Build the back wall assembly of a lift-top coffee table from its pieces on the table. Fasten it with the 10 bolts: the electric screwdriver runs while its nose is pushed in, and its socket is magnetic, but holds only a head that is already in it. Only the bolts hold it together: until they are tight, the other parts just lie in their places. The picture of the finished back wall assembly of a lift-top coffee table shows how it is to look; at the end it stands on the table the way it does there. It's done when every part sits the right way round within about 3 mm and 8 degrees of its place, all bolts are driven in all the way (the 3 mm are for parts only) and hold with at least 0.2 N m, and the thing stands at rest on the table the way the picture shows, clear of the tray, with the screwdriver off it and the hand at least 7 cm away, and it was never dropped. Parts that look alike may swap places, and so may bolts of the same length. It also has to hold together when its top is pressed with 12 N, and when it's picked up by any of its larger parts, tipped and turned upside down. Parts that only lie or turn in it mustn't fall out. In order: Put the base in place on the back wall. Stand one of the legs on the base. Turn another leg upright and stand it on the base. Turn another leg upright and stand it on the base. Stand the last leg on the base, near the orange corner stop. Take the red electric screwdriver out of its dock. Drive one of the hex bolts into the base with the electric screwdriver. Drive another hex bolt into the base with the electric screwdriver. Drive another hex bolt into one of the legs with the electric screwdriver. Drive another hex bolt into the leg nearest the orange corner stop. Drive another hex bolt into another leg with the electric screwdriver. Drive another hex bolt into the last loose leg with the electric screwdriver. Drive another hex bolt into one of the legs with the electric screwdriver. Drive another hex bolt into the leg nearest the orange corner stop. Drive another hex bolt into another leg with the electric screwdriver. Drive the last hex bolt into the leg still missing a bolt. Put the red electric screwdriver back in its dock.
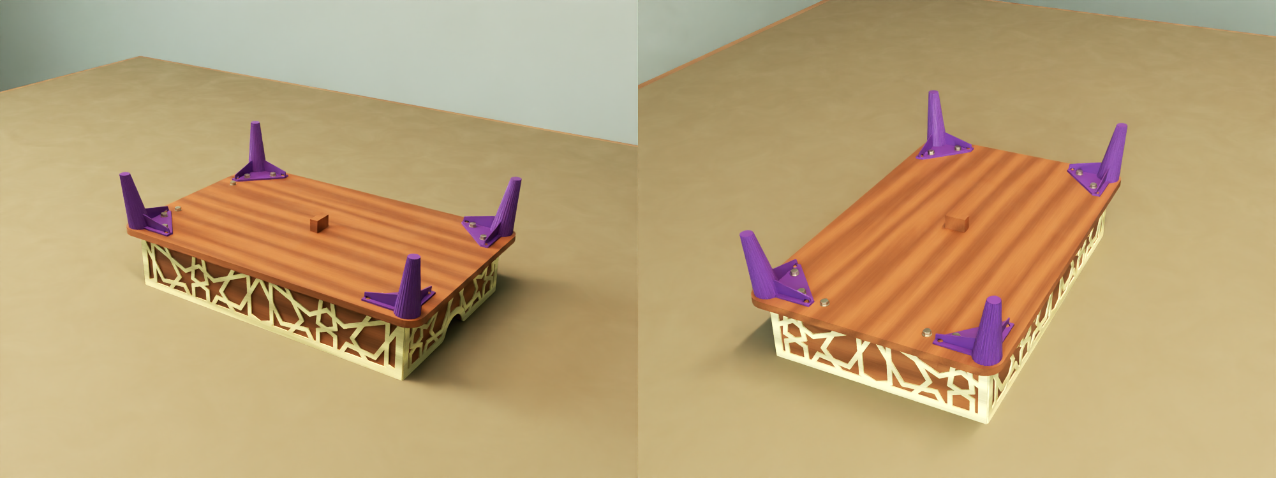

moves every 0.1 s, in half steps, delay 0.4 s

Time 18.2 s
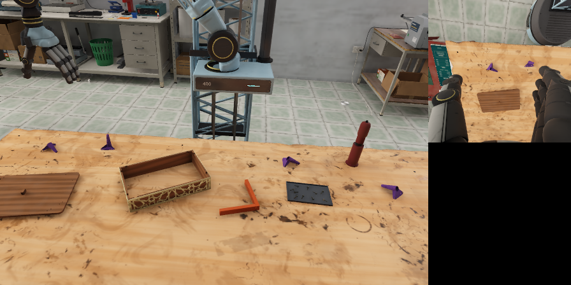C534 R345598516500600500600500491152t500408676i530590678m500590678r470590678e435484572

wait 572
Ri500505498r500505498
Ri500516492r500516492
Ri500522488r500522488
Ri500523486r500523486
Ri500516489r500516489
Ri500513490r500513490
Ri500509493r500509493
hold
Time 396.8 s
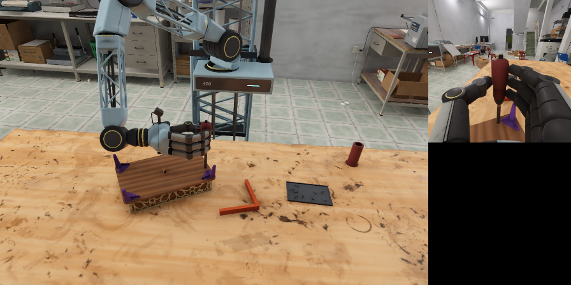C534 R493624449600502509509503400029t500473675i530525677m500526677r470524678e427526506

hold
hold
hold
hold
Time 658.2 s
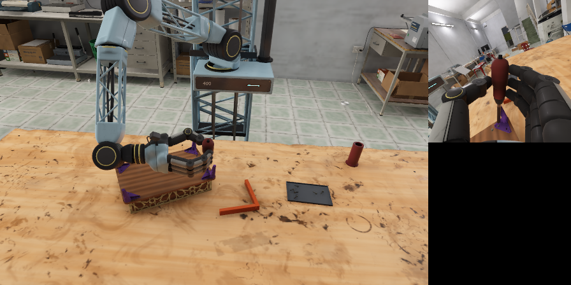C534 R495623428599499510509545411029t500473675i530525677m500526677r470524678e434534493

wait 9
R500496500
R502488499
R508478498
R521464498497500499500
R538454500494498501500
R565452504491496500500
R590458507487494500500e541454497
R605470511485494501500
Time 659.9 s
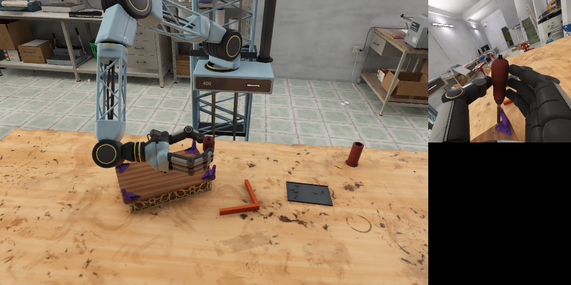C534 R495620427600499510509545411029t500473675i530525677m500526677r470524678e434532494

R611480514485494501500
R610490517486496503500
R610498517484496504500
R611506518482496505500
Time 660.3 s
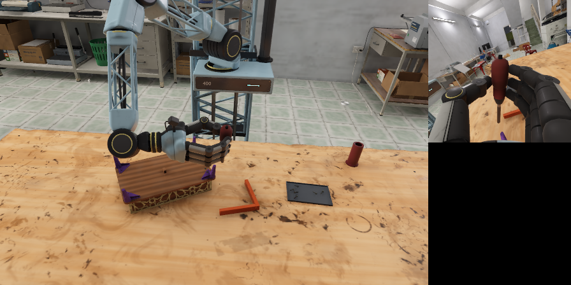C534 R510612428599500513512538408029t500473675i530525677m500526677r470524678e439524494

R611512518482496505500
R608518520482496505500
R606524521480496506500e544494477
R604532522481496508500
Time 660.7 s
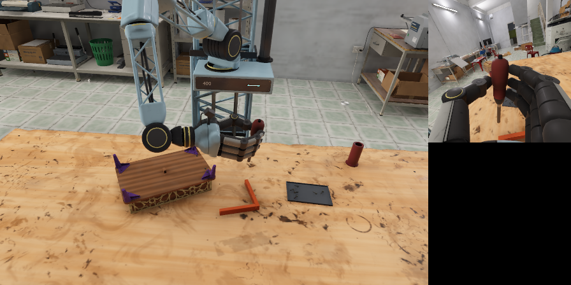C534 R533610432599504516515528405029t500473675i530525677m500526677r470524678e448518492

R603540520481496508500
R593550519483498507500
R578558516485498506500
R556560511488500504500
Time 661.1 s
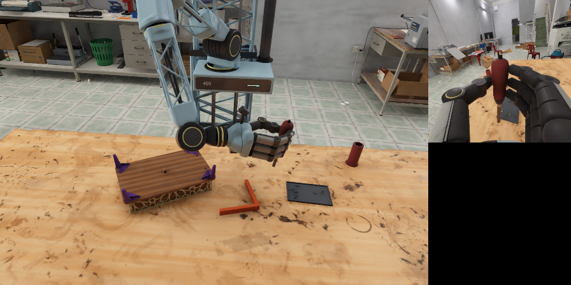C534 R555615436598509519517516403029t500473675i530525677m500526677r470524678e456517488

R535558506492500502500
R515544503
R505528502
R501512502
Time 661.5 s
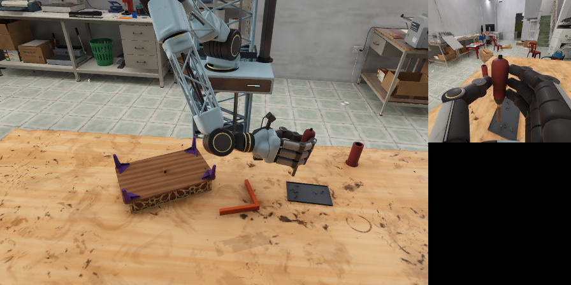C534 R573626439597515520519505402029t500473675i530525677m500526677r470524678e463521481

hold
hold
hold
hold
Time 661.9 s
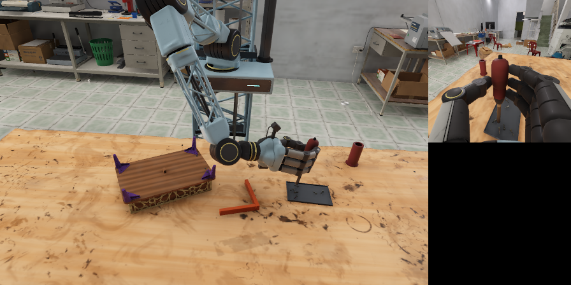C534 R577634440597516519519503402029t500473675i530525677m500526677r470524678e464529476

hold
hold
hold
hold
Rr500491497
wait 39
Rt500520493
hold
hold
hold
hold
hold
hold
hold
hold
hold
hold
hold
hold
hold
hold
hold
hold
hold
hold
hold
hold
hold
hold
hold
hold
hold
hold
hold
hold
hold
R500502500
R501506502
R505510504
R505516506
R505516506
R504514503
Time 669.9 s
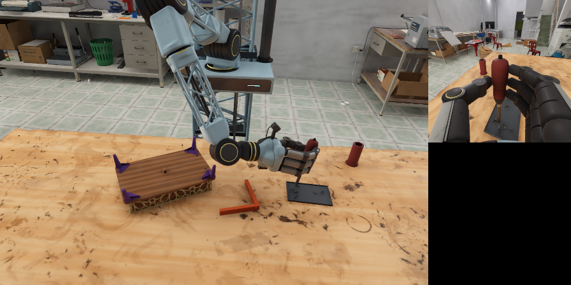C534 R577634440597516519519503402029t500473675i530525677m500526677r470524678e463529476

R501508502
R500506500
R500504500
R501502502
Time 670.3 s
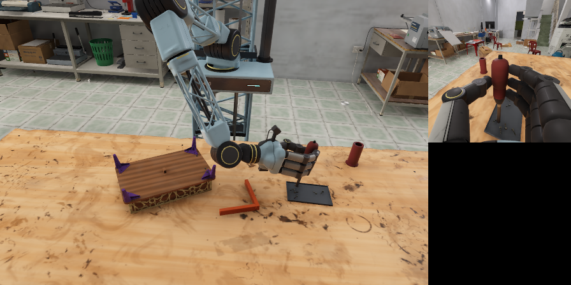C534 R578637441597516519519503402029t500473675i530525677m500526677r470524678e463531475

R505500504e508494498
R505498506
R507498505
R507500505
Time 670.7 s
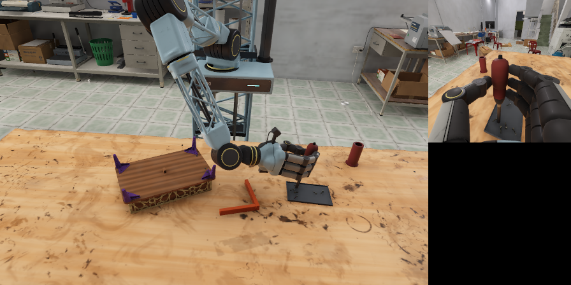C534 R578639441597516519519503402029t500473675i530525677m500526677r470524678e463533474

R507500505
R505498506
R503498505
hold
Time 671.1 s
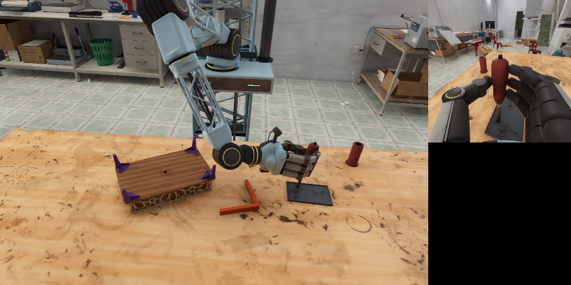C534 R579639442597516519519503402029t500473675i530525677m500526677r470524678e464532474

hold
R499498498i500490497
R498498496
hold
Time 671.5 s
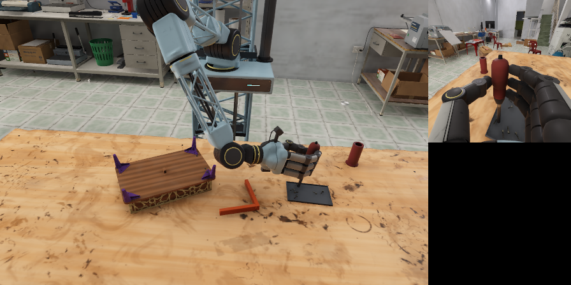C534 R580639443597516519519503402029t500473675i530525677m500526677r470524678e465532474

hold
hold
hold
hold
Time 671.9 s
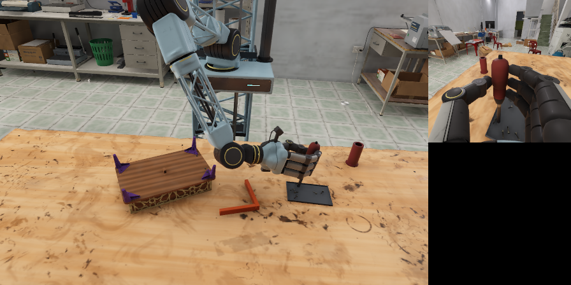C534 R580639443597516519519503402029t500473675i530525677m500526677r470524678e465532474

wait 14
Rt500520492
hold
hold
hold
hold
Ri500489497
hold
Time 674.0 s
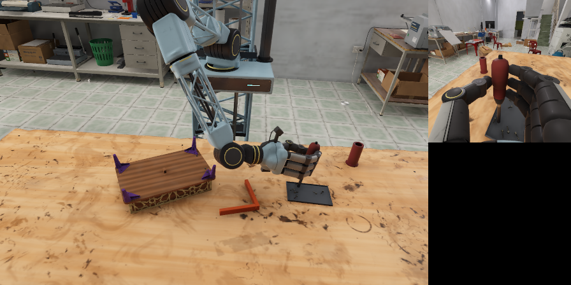C534 R580639443597516519519503402029t500473675i530525677m500526677r470524678e465532474

hold
hold
hold
hold
Rt500519493
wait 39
R500494500
R500488500
R500484500
R500484500
R504486498502500504500
R510488497504498507500
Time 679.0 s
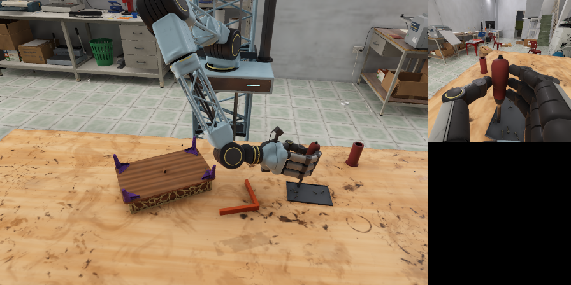C534 R580639443597516519519503402029t500474675i530525677m500526677r470524678e465532474

R524490494507498517500
R537494489511498526500
R553500486515496537500
R565506482518494547500e603444503
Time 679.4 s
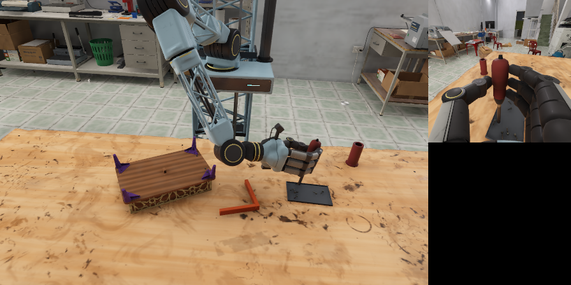C534 R580636443597517519519504402029t500474675i530525677m500526677r470524678e465529475

R571512481520494551500e598460501
R567518481521496552500e593478496
R563526483520496551500e599490491
R562532485518496552500e604502486
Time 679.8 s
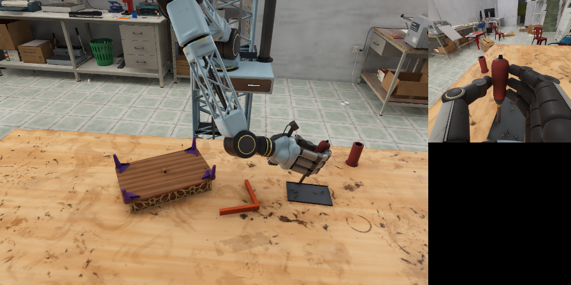C534 R587635441592531523519515403029t500474675i530525677m500526677r470524678e478520475

R559540487518496552500e608518482
R557546488519496553500e613532479
R552550491518496552500e613544479
R540548495516496544500
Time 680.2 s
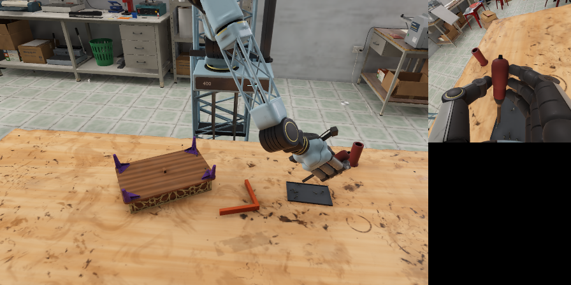C534 R600640437575557533514535407029t500474675i530525677m500526677r470524678e498515474

R526542498512498532500
R515530499508498519500
R507516501503498510500
R501508502
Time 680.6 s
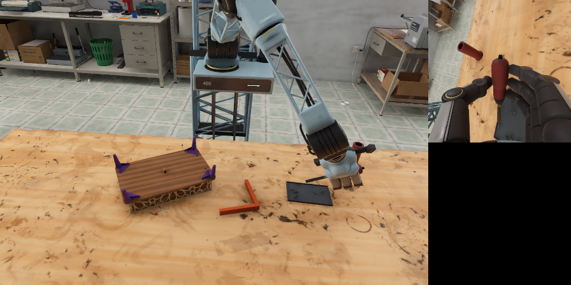C534 R612649435550574544502550414029t500474675i530525677m500526677r470524678e520521470

R500500500
hold
hold
hold
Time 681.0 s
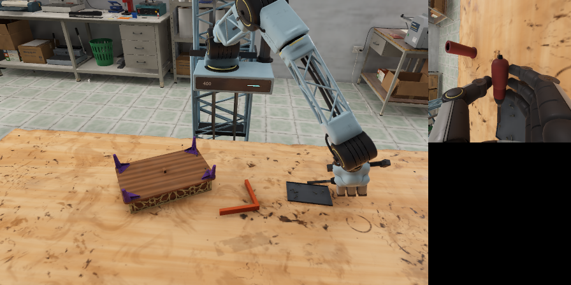C534 R615656435537578550495556417029t500474675i530525677m500526677r470524678e533528468

hold
hold
hold
hold
hold
hold
hold
hold
hold
hold
hold
hold
hold
hold
hold
hold
hold
hold
hold
hold
hold
hold
hold
Ri500488496
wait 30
Rm500488496
hold
hold
hold
hold
hold
hold
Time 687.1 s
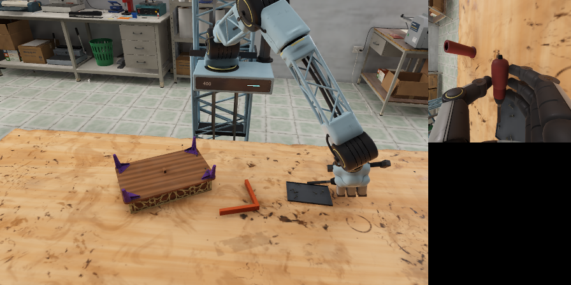C534 R615657435537578550495556417029t500474675i530525677m500526677r470524678e533528468

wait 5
R496500500
R489504501
R481506503
R479508504
R482508505
R487508505
R491506505
R493504504
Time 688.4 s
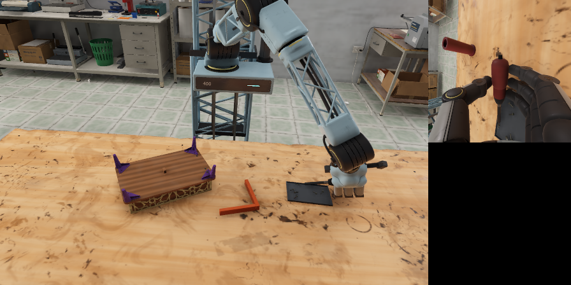C534 R613658435537578550495556417029t500474675i530525677m500526677r470524678e532528468

hold
R496500502
hold
hold
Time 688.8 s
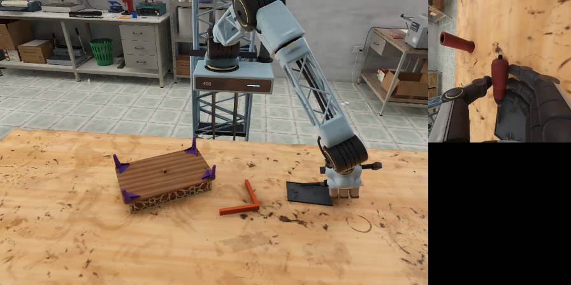C534 R611660436537578550495556417029t500474675i530525677m500526677r470524678e530528467

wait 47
R500498500
R500494500
R499492498
R497494499
R494498501
R492500502
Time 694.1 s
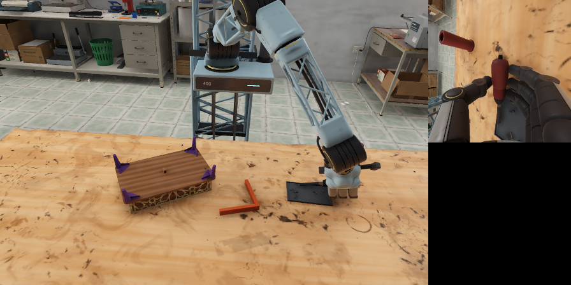C534 R610660436536578550494556417029t500473675i530525677m500526677r470524677e530528468

R492500502
R494500501
R492502502
R488500502
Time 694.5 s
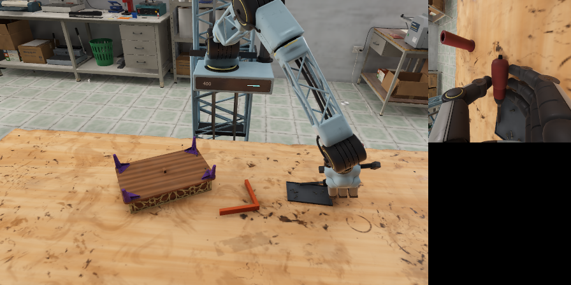C534 R610659436537578550494556417029t500473675i530525677m500526677r470524678e530527468

R481500503
R479498504
R481498503
R488498502
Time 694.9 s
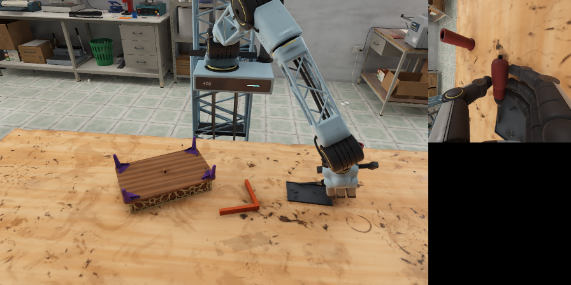C534 R608660436537578550495556417029t500473675i530525677m500526677r470524677e529527468

hold
hold
hold
hold
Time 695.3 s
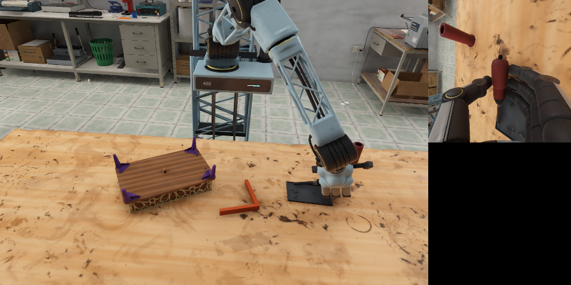C534 R605660437537578550494555417029t500473675i530525677m500526677r470524677e527526468

hold
hold
hold
R498498501
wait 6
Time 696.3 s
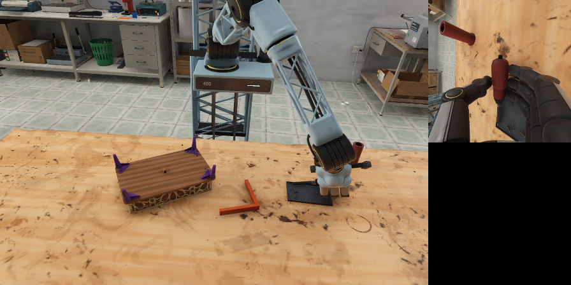C534 R604660437536578550494556417029t500473675i530525677m500526677r470524677e526526468

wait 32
R498498501
R496498500
R494498501
R492498502
R492498502r500491498
R494498501
R496498500
hold
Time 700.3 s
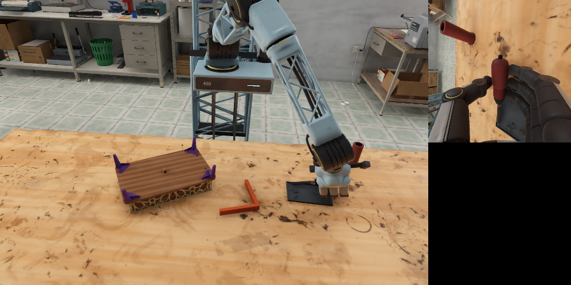C534 R603660438537578550494556417029t500473675i530525677m500526677r470524677e526525468

hold
hold
hold
R500496500
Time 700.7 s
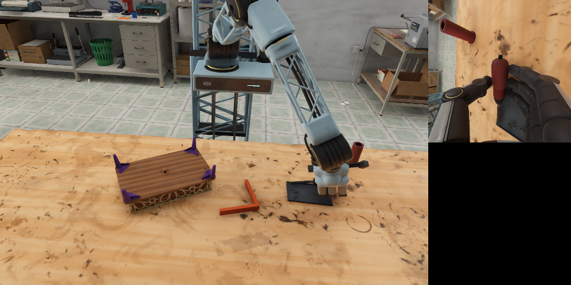C534 R602660438536578550494556417029t500473675i530525677m500526677r470524678e525525468

R502490499
R504482500
R506472499
R506468499t500518494r500490497
R504474500
R503484501
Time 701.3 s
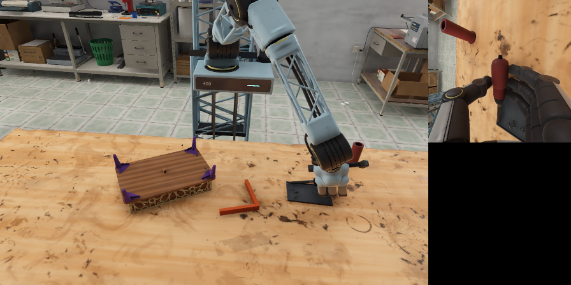C534 R602659438536578550494556417029t500474675i530525677m500526677r470524678e525525469

hold
R500496500t500519493
hold
hold
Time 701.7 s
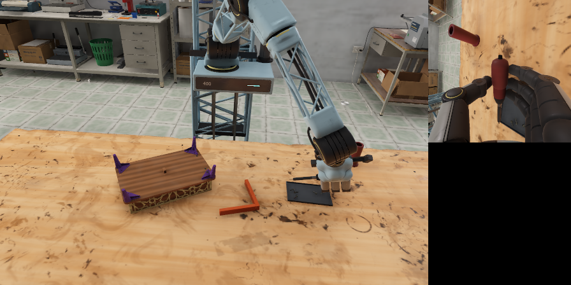C534 R603654438537579550494555417029t500473675i530525677m500526677r470524678e525522470

hold
hold
hold
hold
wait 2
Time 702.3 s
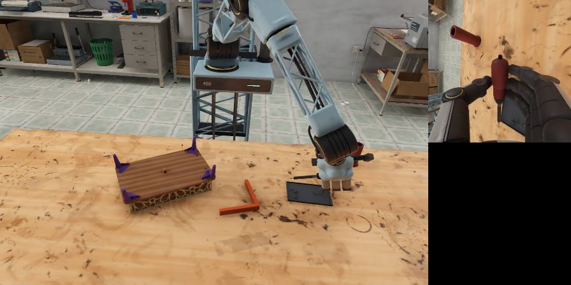C534 R604653438537578550495556417029t500473675i530525677m500526677r470524678e525521470

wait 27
Ri500489496
hold
hold
Ri500489497
Rr500489496
hold
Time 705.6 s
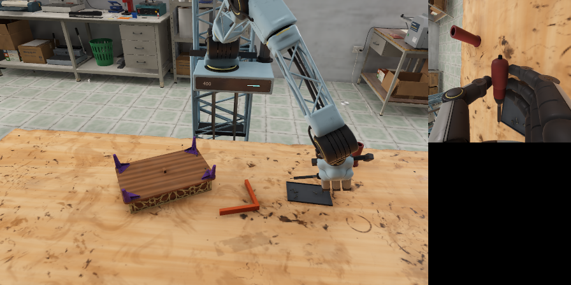C534 R604653438537578550495556417029t500473675i530525677m500526677r470524678e525521470

hold
Rr500490497
hold
hold
hold
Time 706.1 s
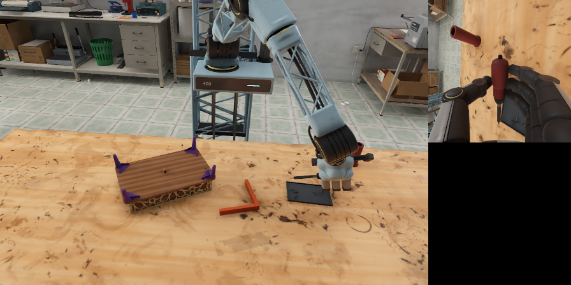C534 R604653438537578550495556417029t500473675i530525677m500526677r470524678e525521470

Ri500489497
hold
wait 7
R499492498
R497484499
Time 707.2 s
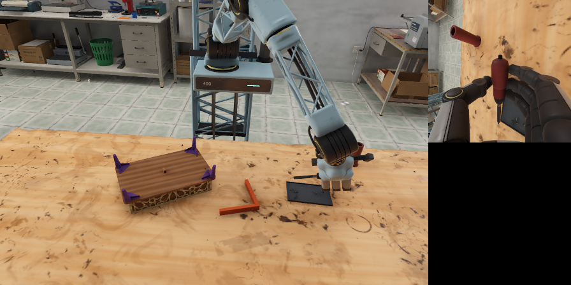C534 R604653438537578550495556417029t500473675i530525677m500526677r470524678e525521470

R484476499498492501500
R466470504495480503500
R443468507490466503500
R421470510487454505500
R405476509489448506500
R397482506492444506500
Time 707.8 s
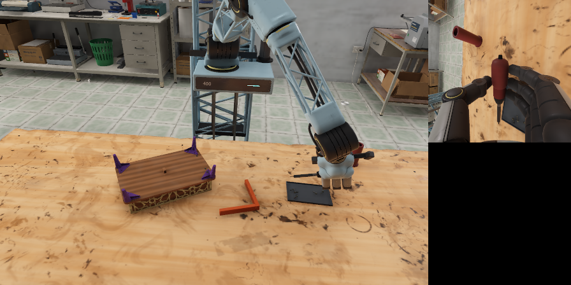C534 R602651438536579550496555417029t500473675i530525677m500526677r470524678e525519471

R395484506495444507500
R392484505497444506500
R394484504499444507500
R392488500502446508500
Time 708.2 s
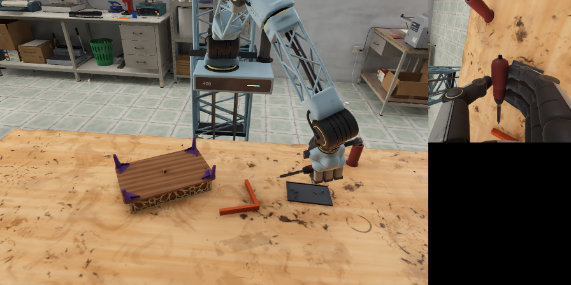C534 R588645439519584552519548415029t500473675i530525677m500526677r470524678e523513476

R394488499504446507500
R392488500506446508500
R393486498509446509500
R393484495512448510500
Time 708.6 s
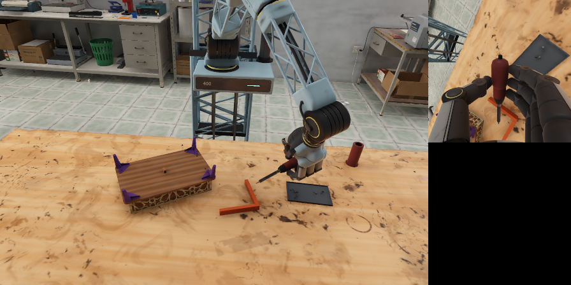C534 R566642440496585552549547426029t500473675i530525677m500526677r470524678e520508478

R393482493514448509500
R392480491516450510500e479492504
R393478490519450510500
R393476490519450510500
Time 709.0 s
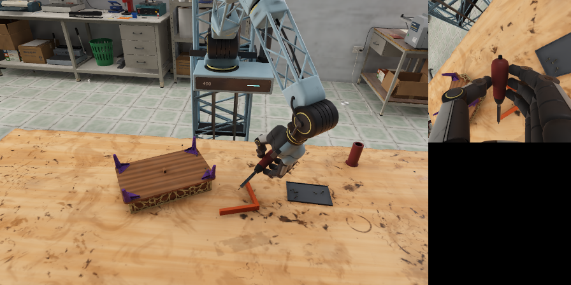C534 R543640440474583549570551450029t500473675i530525677m500526677r470524678e517506480

R394474488522450511500
R396470487524450512500
R399468483528450515500
R400466482531450516500
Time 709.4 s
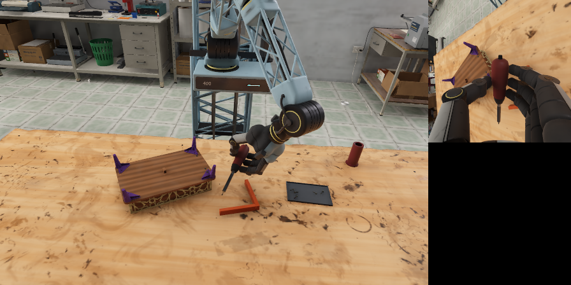C534 R521636438453576545579559483029t500473675i530525677m500526677r470524678e513504481

R400464482533452516500
R399464479534452518500e483498502
R401462475537452519500
R403462474541454522500
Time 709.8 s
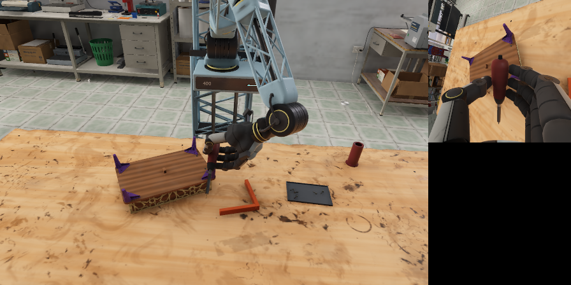C534 R500630435434565537574564520029t500473675i530525677m500526677r470524678e510503482

R407464470543456522500
R412468469546456523500
R418474468548458527500
R425480469549460529500
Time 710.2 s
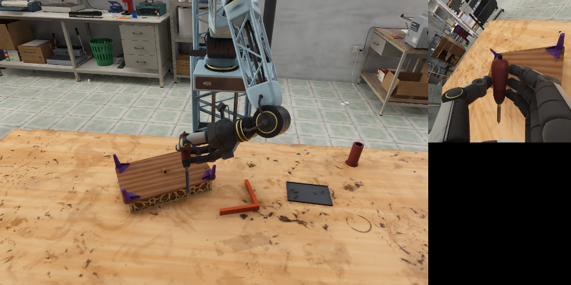C534 R479623430417549526554561558029t500473675i530525677m500526677r470524678e507502483

R434490469549464529500e494524480
R439496469549466529500
R449508472543472525500
R460518476533478521500
